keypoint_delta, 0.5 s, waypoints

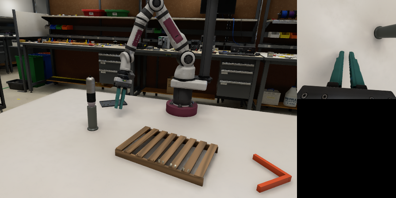R -135 366 998, -14 94 -30, -88 -26 -39, 12. Camera 428, 1 31 95, 100 -3 0

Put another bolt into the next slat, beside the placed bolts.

R423513599517506586513519589
